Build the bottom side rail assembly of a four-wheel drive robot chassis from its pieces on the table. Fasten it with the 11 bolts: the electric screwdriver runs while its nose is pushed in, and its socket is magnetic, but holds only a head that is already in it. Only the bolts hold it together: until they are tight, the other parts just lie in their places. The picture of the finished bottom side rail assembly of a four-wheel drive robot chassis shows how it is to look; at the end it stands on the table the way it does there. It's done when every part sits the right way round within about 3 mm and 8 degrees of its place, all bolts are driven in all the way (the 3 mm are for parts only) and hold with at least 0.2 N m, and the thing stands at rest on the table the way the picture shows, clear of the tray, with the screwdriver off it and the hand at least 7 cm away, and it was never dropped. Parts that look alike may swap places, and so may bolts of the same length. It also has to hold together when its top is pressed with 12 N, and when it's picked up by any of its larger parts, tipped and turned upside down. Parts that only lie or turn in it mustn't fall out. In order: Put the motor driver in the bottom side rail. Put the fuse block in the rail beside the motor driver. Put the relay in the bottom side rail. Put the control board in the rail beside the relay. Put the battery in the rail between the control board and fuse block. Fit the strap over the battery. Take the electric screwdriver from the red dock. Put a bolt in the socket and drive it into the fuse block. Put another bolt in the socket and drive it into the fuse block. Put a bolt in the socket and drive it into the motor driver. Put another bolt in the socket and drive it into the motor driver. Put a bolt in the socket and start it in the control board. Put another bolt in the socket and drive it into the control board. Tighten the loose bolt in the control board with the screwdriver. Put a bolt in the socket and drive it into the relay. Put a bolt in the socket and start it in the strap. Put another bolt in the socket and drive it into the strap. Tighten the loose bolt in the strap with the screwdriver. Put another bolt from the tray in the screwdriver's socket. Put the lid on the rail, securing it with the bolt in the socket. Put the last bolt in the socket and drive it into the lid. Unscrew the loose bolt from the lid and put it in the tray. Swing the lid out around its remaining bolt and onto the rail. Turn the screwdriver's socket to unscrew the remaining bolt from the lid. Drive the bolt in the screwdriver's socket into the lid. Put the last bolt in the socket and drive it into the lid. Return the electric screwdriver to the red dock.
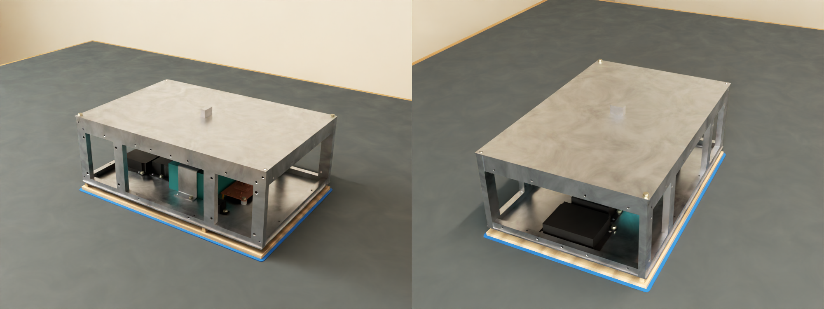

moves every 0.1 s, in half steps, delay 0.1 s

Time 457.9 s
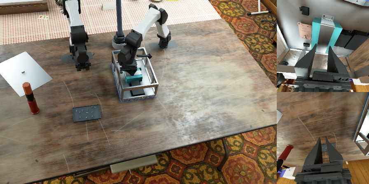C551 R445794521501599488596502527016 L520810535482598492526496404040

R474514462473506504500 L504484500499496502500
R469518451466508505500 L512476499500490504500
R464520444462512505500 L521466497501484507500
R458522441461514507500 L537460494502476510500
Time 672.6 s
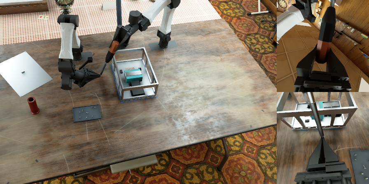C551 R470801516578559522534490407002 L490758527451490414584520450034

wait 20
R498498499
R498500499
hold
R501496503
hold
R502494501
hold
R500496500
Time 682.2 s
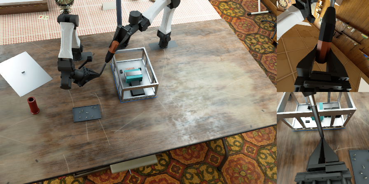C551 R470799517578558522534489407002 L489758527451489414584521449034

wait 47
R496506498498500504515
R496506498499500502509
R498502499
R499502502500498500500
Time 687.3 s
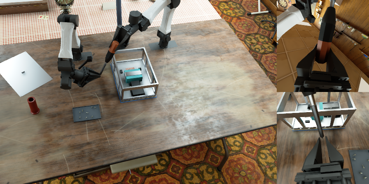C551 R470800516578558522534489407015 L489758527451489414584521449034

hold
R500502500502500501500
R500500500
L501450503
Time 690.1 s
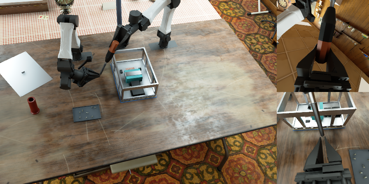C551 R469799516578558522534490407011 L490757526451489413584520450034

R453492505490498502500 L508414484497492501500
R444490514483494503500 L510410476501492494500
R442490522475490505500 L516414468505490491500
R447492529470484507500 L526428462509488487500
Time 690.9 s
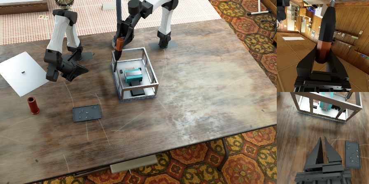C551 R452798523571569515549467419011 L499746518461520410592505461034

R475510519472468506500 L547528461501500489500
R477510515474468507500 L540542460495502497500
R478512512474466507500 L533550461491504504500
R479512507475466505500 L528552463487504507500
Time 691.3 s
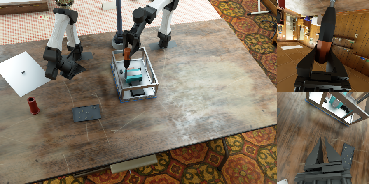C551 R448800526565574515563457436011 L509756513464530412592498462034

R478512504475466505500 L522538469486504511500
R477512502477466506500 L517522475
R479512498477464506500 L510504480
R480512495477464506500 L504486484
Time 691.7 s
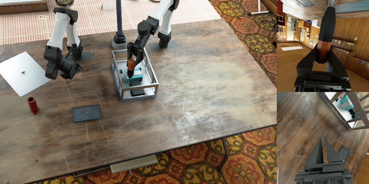C551 R444802527558580516577452458011 L515771509462531413592500460034

R481514493479464505500 L498472486
R481512493479464505500
R482512491479462505500
R482512491480462504500
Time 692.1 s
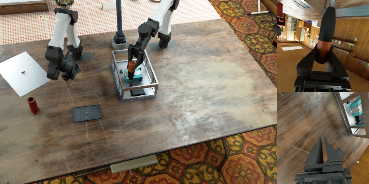C551 R440804525550585517587451488011 L516775509462531413592500460034

R484512487480462504500
R484510483482462504500
R487510478482462504500
R488512476482462504500
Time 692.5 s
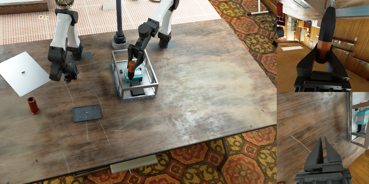C551 R438806523543589517588455516011 L516775509462531413592500460034

R490512475482462504500
R491510473482460504500
R492510471485460504500
R493510470485460504500
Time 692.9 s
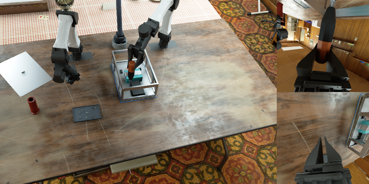C551 R436808518535592517582461543011 L516775509462531413592500460034

R495510466485460504500
R496510464485460504500
R497510465487460504500
R499508462487460504500
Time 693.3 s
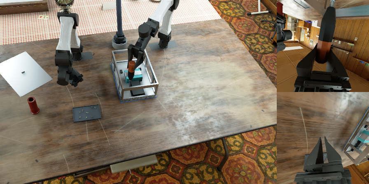C551 R435810513529594516570467563011 L516775509462531413592500460034

R502508461487460503504
R505510460487460503500
R507510459487460503497
R510510458488460505500
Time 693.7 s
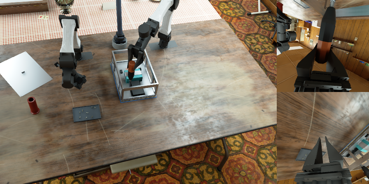C551 R436811505522597514549477584015 L516775509462531413592500460034

R514510455488458505500
R515510452489458504500
R516510450489460504500
R519510449489460504500
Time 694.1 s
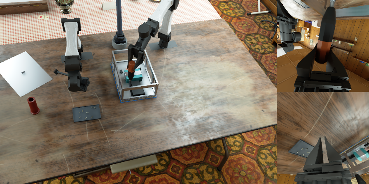C551 R439813497516598512529484594012 L516775509462531413592500460034

R523510451490458506500
R529510452490458506500
R534512450490458506500
R540514446491460504500
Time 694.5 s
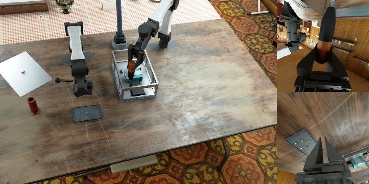C551 R444815487508599508500492600012 L516775509462531413592500460034

R542518443490460506500
R544518444489460508500
R545518446489462508500
R546518449489466508500
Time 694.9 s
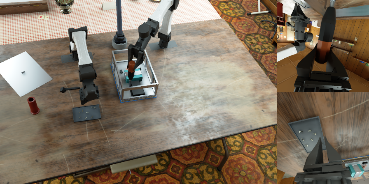C551 R452818477502600503474498597012 L516775509462531413592500460034

R541518458490472506500
R532514467493480505500
R522510480496488504500
hold
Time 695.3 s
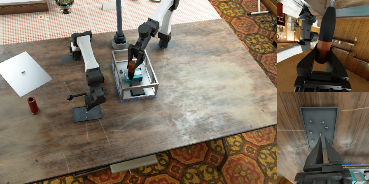C551 R459821470498600497458502591012 L516775509462531413592500460034

R503502495
hold
hold
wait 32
R500506500500502500500 L495462488
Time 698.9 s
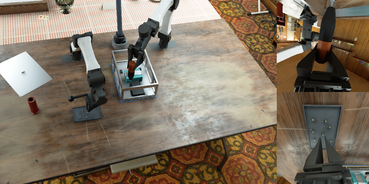C551 R460821469497600496458502591012 L516775509462531413592500460034

R500514500498510499500 L495464488
R500520500498516499500 L496466489
R500522500500518500500 L496464489
R499518502500514500500 L498464490
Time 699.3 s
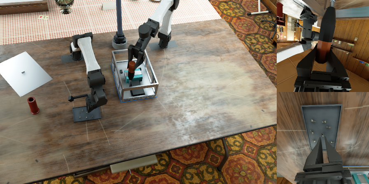C551 R460823469497600496462503593012 L516775509462531413591500460034

R500510500 L500464491
L502462492
L502462492
L500462491
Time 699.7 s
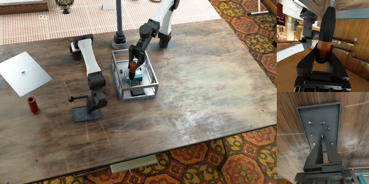C551 R460825469497600496468503595012 L517776510462531413592500460034

L496464489
L495466488
L496468489
L497468487
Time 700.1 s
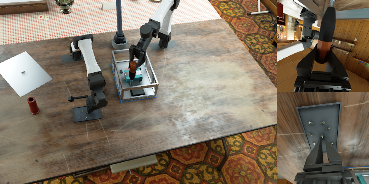C551 R460825469497600496468503595012 L518776510461531413591501459034

L496470489
L495470488
L495472488
hold
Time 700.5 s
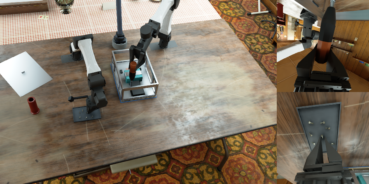C551 R460825469497600496468503595012 L518777510461530413591501459034

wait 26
L496468489
L496466491
L496464491
L498462490
L497460492
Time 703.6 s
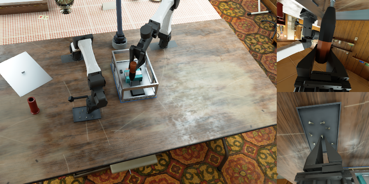C551 R460825469497600496468503595012 L518777510461530413591501459034

L496458491
L494460490
L491460491
L491460491
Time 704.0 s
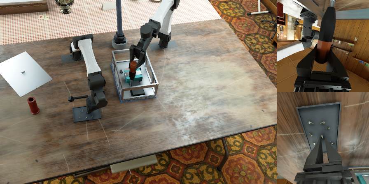C551 R460825469497600496468503595012 L518776510461530413591501459034

L489462490486500506500
L492462489
hold
L496462487
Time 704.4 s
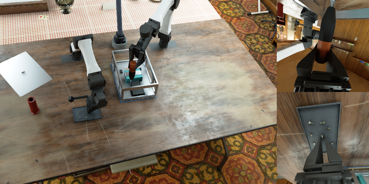C551 R460825469497600496468503595012 L517776510461530413591500459034

L497462483
L497462483
L497464483
L497466483
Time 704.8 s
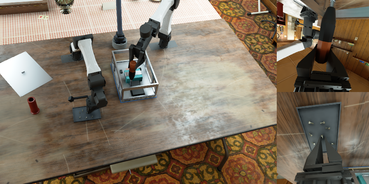C551 R460825469497600496468503595012 L517775510461530413591500459034

L494468486
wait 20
L496462489
hold
L496464489
L495466488
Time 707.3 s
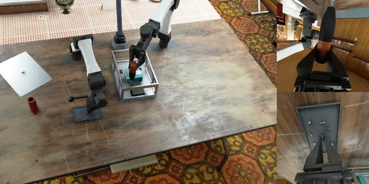C551 R460825469497600496468503595012 L518776509461530413591500460034

L494468490
L494468490
L494470490
L494470490
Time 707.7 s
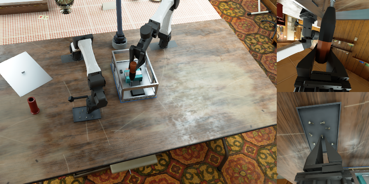C551 R460825469497600496468503595012 L518777510461530413591501460034

L495470488
L495470488
hold
hold
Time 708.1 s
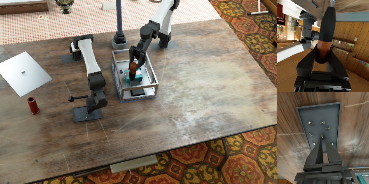C551 R460825469497600496468503595012 L518778510461530413591501460034

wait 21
R500502500500502500497 L495466488
L494474490489500504500
L493486496493502501500
R500500500500500500497 L497510505504502497500
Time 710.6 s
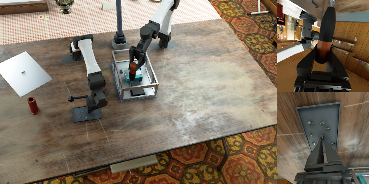C551 R460825469497600496468503595008 L518778510461530413591500460034

L505538516515500492500
R500502500 L513572531529500488500
L522600545539500481500
L525612553544500480500
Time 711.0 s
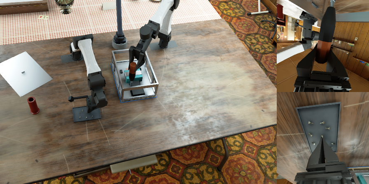C551 R460825469497600496468503595002 L518778510461530413591500459034

L526616556547500479500
L528612556547500479500
L528612556
hold
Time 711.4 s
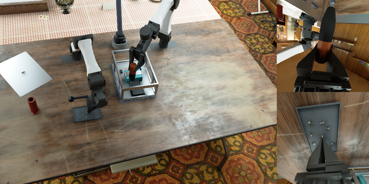C551 R460825469497600496468503595002 L518779510461530413591500460034

hold
L526610556
hold
hold
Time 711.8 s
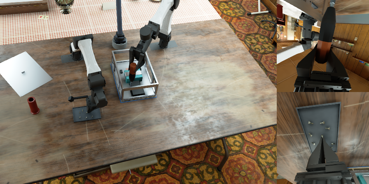C551 R460825469497600496468503595002 L518779510461530413591500460034

hold
L528610556
hold
L525610557547502477500
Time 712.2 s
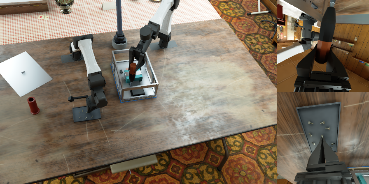C551 R460825469497600496468503595002 L518779510461530413591500460034

hold
hold
hold
L528610556
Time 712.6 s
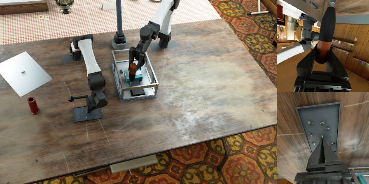C551 R460825469497600496468503595002 L518779510461530413591500459034

hold
hold
hold
hold
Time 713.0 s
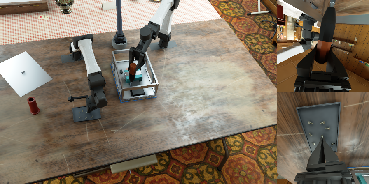C551 R460825469497600496468503595002 L518780510461530413591500459034

L526610556
hold
L525608557
hold
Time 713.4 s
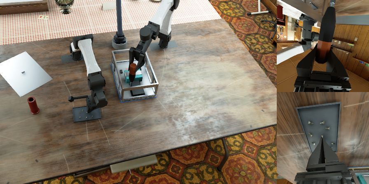C551 R460825469497600496468503595002 L518780510461530413591500459034

hold
hold
hold
hold
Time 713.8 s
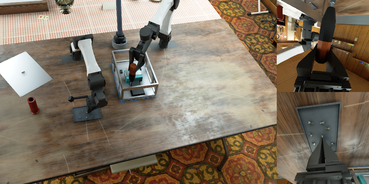C551 R460825469497600496468503595002 L518780510461530413591500459034

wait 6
L525608557
hold
hold
hold
L527610558
hold
hold
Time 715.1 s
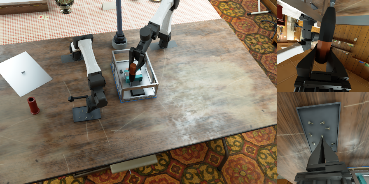C551 R460825469497600496468503595002 L518780510461530413592500460034

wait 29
L526606556545502478500
L519582543536502482500
L508550529523502489500
L504522515512502495500
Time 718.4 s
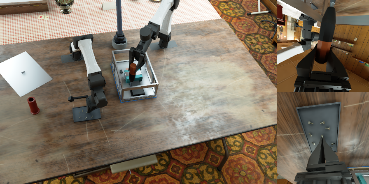C551 R460825469497600496468503595002 L518780510461530413592500460034

L501502507504502497500
L497490501497502501500
L495484497496502503500
L495502502503502499500
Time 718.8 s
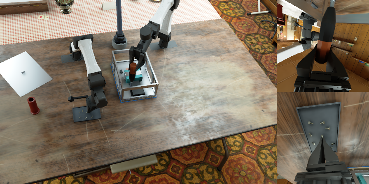C551 R460825469497600496468503595002 L518779510461530413592500460034

L500528509512502495500
L507556521521502490500
L514586534532502485500
L519604547541502480500
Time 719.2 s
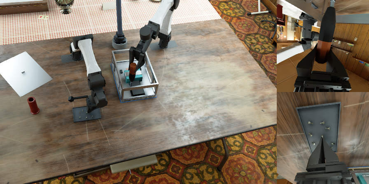C551 R460825469497600496468503595002 L518779510461530413592500460034

L523618561549502478500
L525618562549502478500
hold
hold
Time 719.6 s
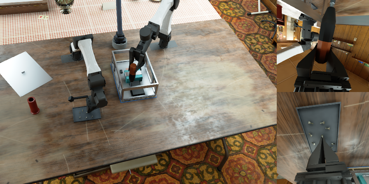C551 R460825469497600496468503595002 L518780510462530413592501460034

hold
L525614562
hold
hold
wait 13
